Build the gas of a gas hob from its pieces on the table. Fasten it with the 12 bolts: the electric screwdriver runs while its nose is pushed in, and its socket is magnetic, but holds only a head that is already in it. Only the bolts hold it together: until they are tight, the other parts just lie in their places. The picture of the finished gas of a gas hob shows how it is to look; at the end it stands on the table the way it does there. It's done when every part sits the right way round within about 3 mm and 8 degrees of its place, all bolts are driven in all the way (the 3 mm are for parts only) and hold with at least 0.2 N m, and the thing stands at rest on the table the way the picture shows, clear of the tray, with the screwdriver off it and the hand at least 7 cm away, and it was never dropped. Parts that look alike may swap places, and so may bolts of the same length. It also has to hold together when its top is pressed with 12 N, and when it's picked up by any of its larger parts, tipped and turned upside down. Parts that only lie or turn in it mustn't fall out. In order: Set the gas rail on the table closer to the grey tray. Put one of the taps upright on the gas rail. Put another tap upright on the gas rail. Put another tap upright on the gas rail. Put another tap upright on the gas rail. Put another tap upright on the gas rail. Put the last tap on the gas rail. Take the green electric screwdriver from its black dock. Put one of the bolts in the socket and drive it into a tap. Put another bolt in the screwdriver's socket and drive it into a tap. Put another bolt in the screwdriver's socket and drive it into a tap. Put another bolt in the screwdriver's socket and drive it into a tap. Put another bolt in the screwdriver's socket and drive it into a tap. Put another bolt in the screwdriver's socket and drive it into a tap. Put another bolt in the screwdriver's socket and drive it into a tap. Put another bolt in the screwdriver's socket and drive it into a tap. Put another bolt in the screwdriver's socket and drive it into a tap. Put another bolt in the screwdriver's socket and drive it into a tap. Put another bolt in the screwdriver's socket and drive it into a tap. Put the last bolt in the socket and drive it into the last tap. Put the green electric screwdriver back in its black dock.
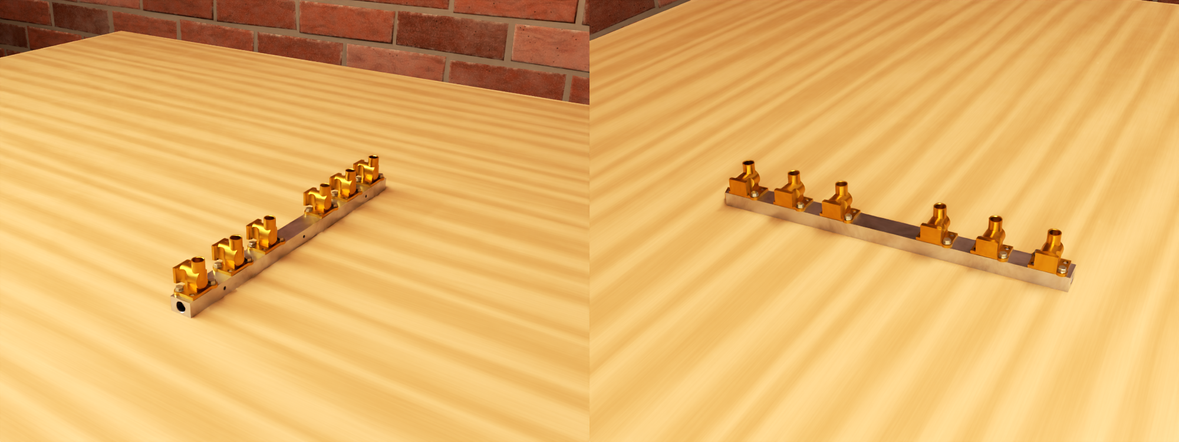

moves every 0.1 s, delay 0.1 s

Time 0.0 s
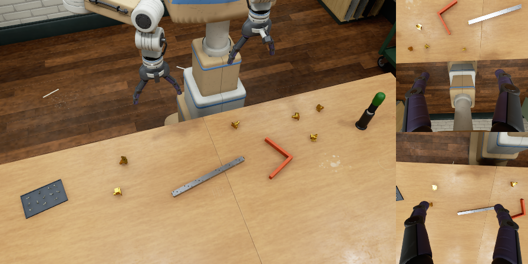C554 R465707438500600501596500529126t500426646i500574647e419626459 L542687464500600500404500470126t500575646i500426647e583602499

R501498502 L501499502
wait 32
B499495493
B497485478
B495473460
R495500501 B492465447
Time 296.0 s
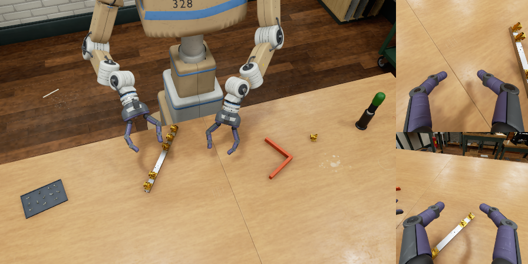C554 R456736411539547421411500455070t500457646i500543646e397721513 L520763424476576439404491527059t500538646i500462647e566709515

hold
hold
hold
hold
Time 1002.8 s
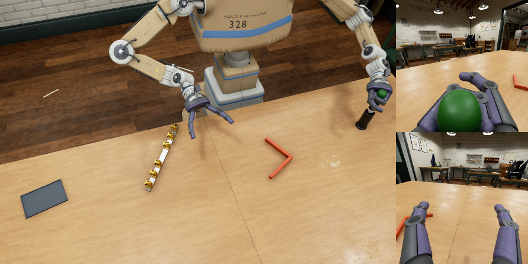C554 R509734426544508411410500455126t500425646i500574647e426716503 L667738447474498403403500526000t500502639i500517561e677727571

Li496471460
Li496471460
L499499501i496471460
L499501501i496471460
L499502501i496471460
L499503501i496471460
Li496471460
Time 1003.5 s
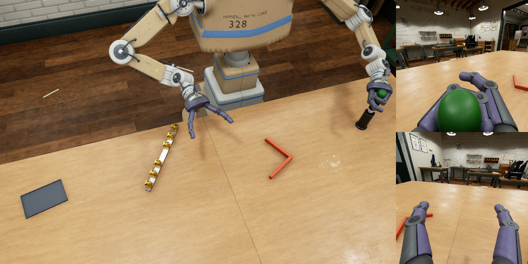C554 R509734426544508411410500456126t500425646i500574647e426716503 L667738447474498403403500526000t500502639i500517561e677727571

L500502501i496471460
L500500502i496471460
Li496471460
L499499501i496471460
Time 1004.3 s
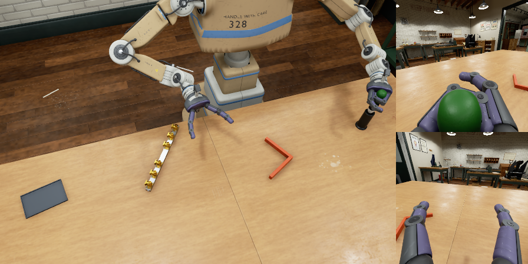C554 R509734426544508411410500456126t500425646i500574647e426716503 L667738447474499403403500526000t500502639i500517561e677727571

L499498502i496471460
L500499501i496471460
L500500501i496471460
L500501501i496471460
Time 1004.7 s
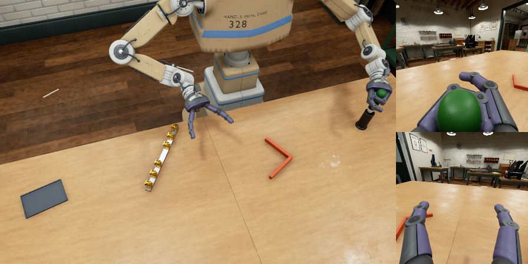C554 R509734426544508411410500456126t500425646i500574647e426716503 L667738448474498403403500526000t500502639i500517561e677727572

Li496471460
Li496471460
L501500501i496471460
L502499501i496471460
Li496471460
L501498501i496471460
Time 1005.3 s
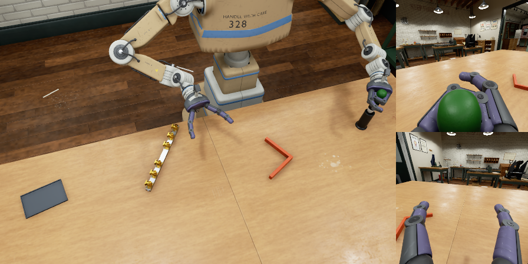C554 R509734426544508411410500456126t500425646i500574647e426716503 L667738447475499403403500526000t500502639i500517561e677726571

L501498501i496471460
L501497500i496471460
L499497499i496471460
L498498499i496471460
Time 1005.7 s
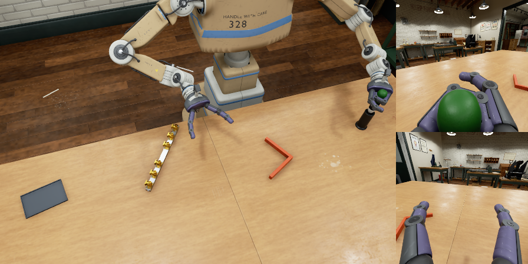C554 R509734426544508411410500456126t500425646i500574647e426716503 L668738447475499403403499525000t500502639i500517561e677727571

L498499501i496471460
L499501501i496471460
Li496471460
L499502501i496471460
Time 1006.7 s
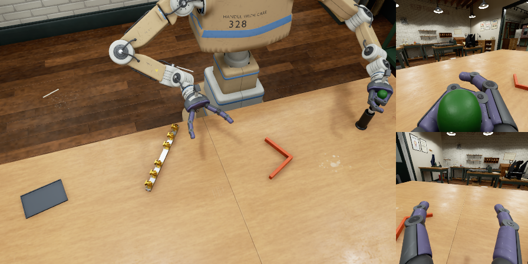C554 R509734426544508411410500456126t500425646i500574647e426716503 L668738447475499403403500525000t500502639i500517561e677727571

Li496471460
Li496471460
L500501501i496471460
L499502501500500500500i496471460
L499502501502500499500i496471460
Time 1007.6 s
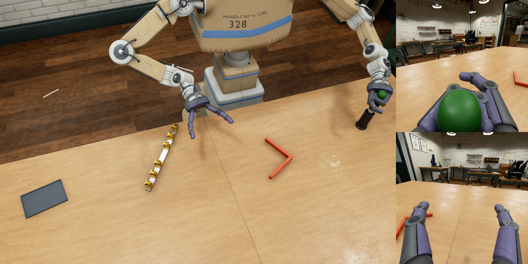C554 R509734426544508411410500456126t500425646i500574647e426716503 L667739447474505403403500526000t500502639i500517561e678725571

L500499502503500498500i496471460
L500500502499500499500i496471460
L500503501496500500500i496471460
L500504501495500501500i496471460
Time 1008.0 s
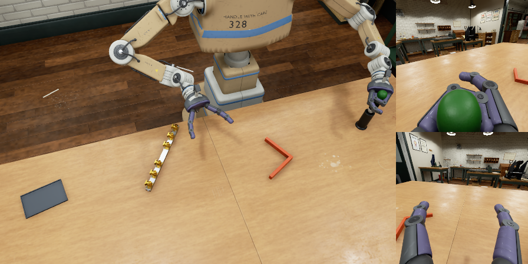C554 R509734426544508411410500456126t500425646i500574647e426716503 L667739447475507404403502526000t500502639i500517561e679724571

L500506501497500502500i496471460
L501506501500500501500i496471460
L501504501503499500500i496471460
L500502502504499500500i496471460
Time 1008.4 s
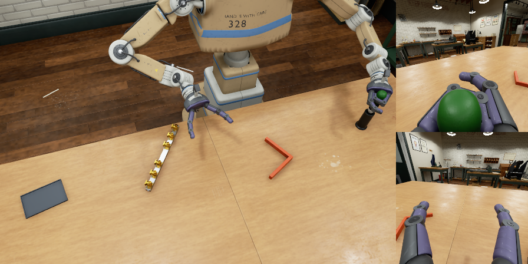C554 R509734426544508411410500455126t500425646i500574647e426716503 L667739446475504403403502525000t500502639i500517561e678726570

L499499502505500500500i496471460
L499499502505500499500i496471460
L500498502502499498500i496471460
L500499503499499499500i496471460
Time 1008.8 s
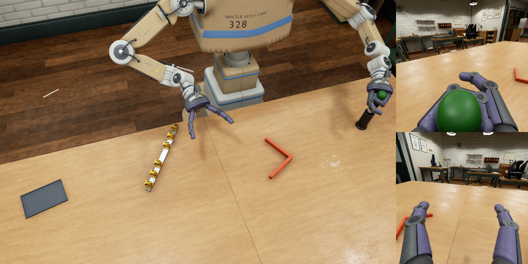C554 R509734426544508411410500456126t500425646i500574647e426716503 L667740446476511404403501524000t500502639i500517561e679724570

L500501502496500500500i496471460
L500503501495500501500i496471460
L500506501496500501500i496471460
L500506502499500501500i496471460
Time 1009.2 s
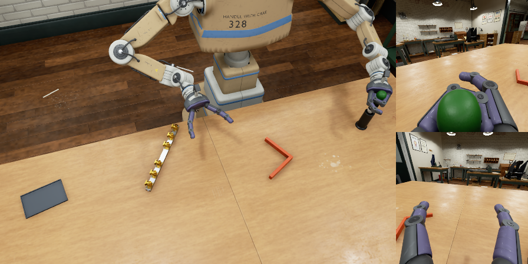C554 R509734426544508411410500456126t500425646i500574647e426716503 L667739446477505403403502524000t500502639i500517561e678726570

L500504502503500501500i496471460
L500502501505500500500i496471460
L500500502505500500500i496471460
Li496471460
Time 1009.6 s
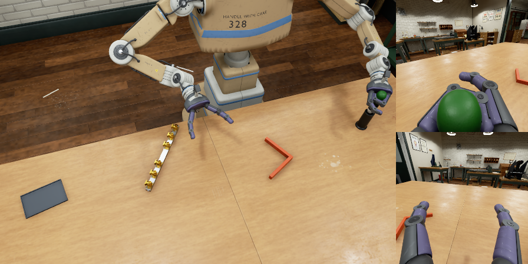C554 R509734426544508411410500455126t500425646i500574647e426717503 L667740446477510403403501524000t500502639i500517561e678725570

L499498502i496471460
L499500502499500499500i496471460
L500501502497500500500i496471460
L500502502495500500500i496471460
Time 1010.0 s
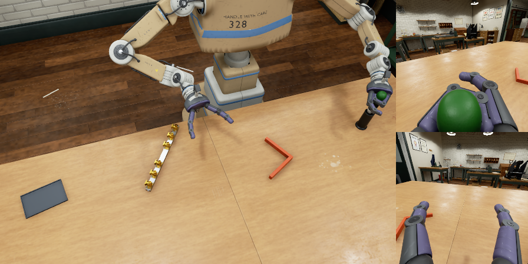C554 R509734426544508411410500456126t500425646i500574647e426716503 L667740446477510403403501524000t500502639i500517561e678724570

L500504501496501500500i496471460
L500504501500501499500i496471460
L501503501504500499500i496471460
L501501501505500500500i496471460
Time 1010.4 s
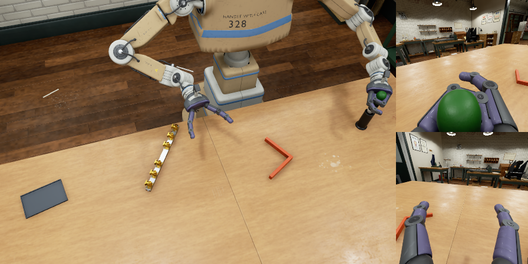C554 R509734426544508411410500455126t500425646i500574647e426716503 L667740446476507403403502524000t500502639i500517561e678725570

L500497502503500501500i496471460
L499497503501499501500i496471460
L499499502499499501500i496471460
L499502501496499501500i496471460
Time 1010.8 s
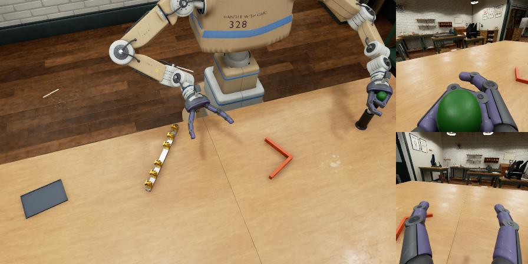C554 R509734426544508411410500456126t500425646i500574647e426716503 L667741445477511403403500523000t500502639i500517561e678725570

L500503502495500501500i496471460
L500502502496501500500i496471460
L500500501498502499500i496471460
L500502500500502498500i496471460
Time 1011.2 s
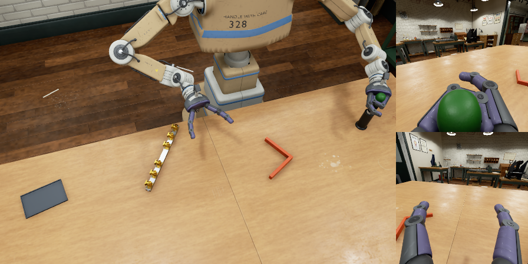C554 R509734426544508411410500455126t500425646i500574647e426716503 L667741445476505403403501524000t500502639i500517561e677727570

L500502500503501498500i496471460
L501501501505500499500i496471460
L501499501505499500500i496471460
L500498502504498500500i496471460
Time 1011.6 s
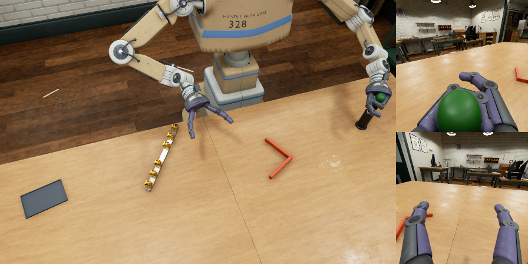C554 R509734426544508411410500455126t500425646i500574647e426716503 L667742445475509404403501525000t500502639i500517561e677726569

L499499503502497501500i496471460
L499499503500498501500i496471460
L499501502498499501500i496471460
L499503501497501500500i496471460
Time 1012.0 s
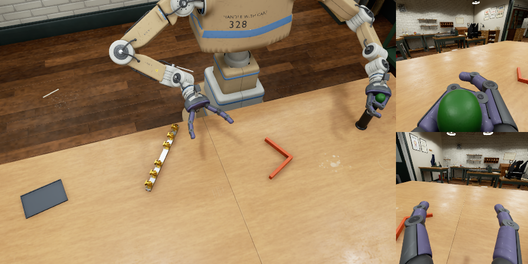C554 R509734426544508411410500456126t500425646i500574647e426716503 L667742445478511403402500522000t500502639i500517561e677726569

L499504502497503499500i496471460
L500504501500504498500i496471460
L501503501503503497500i496471460
L501501501503501499500i496471460
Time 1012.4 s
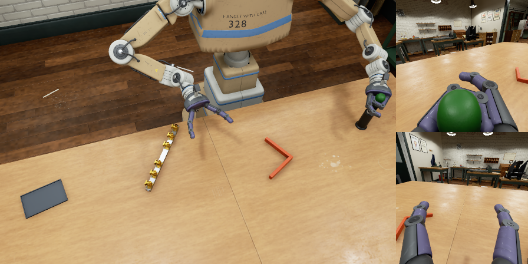C554 R509734426544508411410500455126t500425646i500574647e426716503 L666742445475509404403502525000t500502639i500517561e677726568

Li496471460
L500499501500498501500i496471460
L499500501501496502500i496471460
L499501502501496502500i496471460
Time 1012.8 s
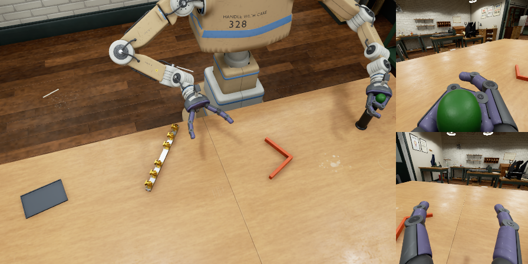C554 R509734426544508411410500456126t500425646i500574647e426716503 L667743445476512404403502524000t500502639i500517561e678725568

L499498501500501499500i496471460
Li496471460
Li496471460
Li496471460
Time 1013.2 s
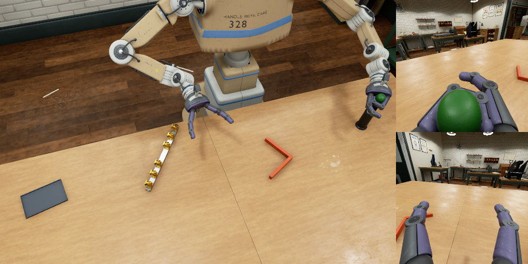C554 R509734426544508411410500456126t500425646i500574647e426716503 L667743445477512404403502524000t500502639i500517561e678725569

Li496471460
Li496471460
Li496471460
Li496471460
Li496471460
Li496471460
Li496471460
Li496471460
Li496471460
Li496471460
Li496471460
Li496471460
Li496471460
Li496471460
Li496471460
Li496471460
Li496471460
Li496471460
Li496471460
Li496471460
Li496471460
Li496471460
Li496471460
Li496471460
Li496471460
Li496471460
Li496471460
Li496471460
Li496471460
Li496471460
Li496471460
Li496471460
Li496471460
Li496471460
Li496471460
Li496471460
Li496471460
Li496471460
Li496471460
Li496471460
Li496471460
Li496471460
Li496471460
Li496471460
Li496471460
Li496471460
Li496471460
Li496471460
Li496471460
Li496471460
Li496471460
Li496471460
Li496471460
Li496471460
Li496471460
Li496471460
Li496471460
Li496471460
Li496471460
Li496471460
Li496471460
Li496471460
Li496471460
Li496471460
Li496471460
Li496471460
Li496471460
Lt500491497i500492465
Lt500496500i500499468
Lt500515509i500519492
Lt500539512i500519542
Lt500559506i500479583
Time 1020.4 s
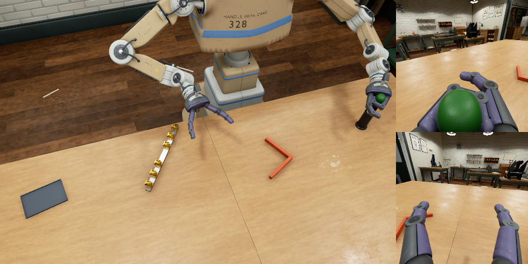C554 R509734426544508411410500456126t500425646i500574647e426716503 L667743445477512403403501524000t500507643i500518562e678726569

L499499501t500546500i500414586
Lt500531495i500412579
L499499499500500500500t500515496i500415522
Li500463495
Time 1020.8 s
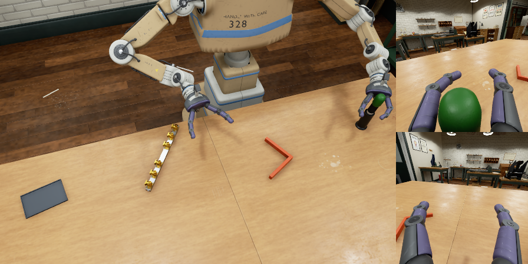C554 R509734426544508411410500455126t500425646i500574647e426716503 L667743445477512404403501524082t500566649i500467653e678725569

Li500482495
hold
L500498503
L501498509i500498499
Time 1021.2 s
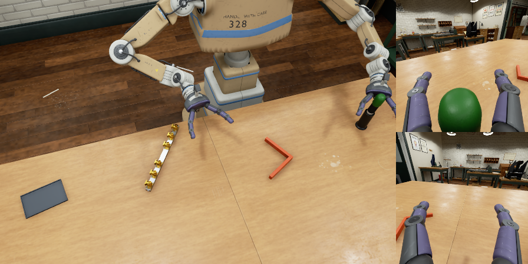C554 R509734426544508411410500455126t500425646i500574647e426716503 L667743445477513404403501524126t500574647i500428648e678725569

L504498519t500501499
L507499531
L509498538
L509498542
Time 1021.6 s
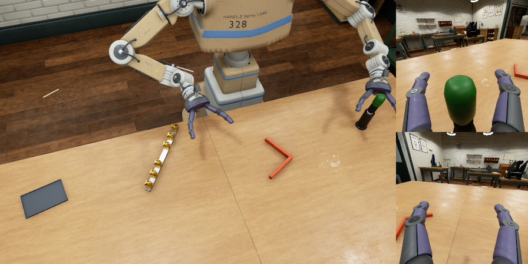C554 R509734426544508411410500455126t500425646i500574647e426716503 L669743452477513404403501524126t500574646i500426647e680723576

L509498541
L510499539
L508499532
L505498523
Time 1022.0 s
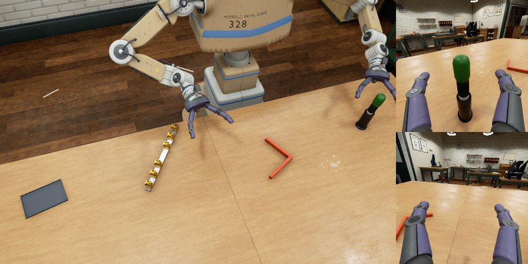C554 R509734426544508411410500455126t500425646i500574647e426716503 L673743468477513404403501524126t500575645i500426647e683714590

L503498514
hold
hold
hold
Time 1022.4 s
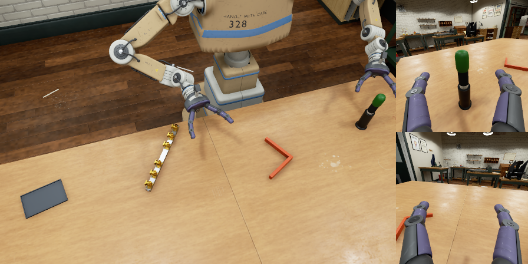C554 R509734426544508411410500455126t500425646i500574647e426716503 L675743475477513404403501524126t500575645i500426647e684709594

hold
hold
hold
hold
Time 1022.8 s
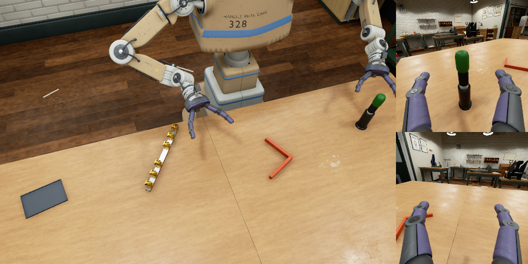C554 R509734426544508411410500455126t500425646i500574647e426716503 L675743475477512404403501524126t500575645i500426647e684709594

hold
hold
hold
hold
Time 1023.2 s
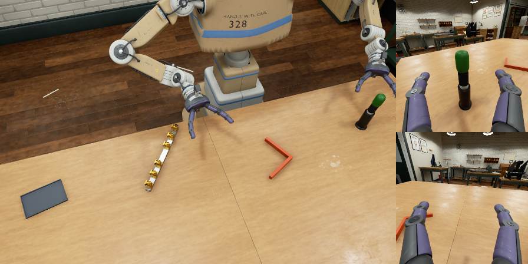C554 R509734426544508411410500455126t500425646i500574647e426716503 L675743475477512404403501524126t500575645i500426647e684709594

done
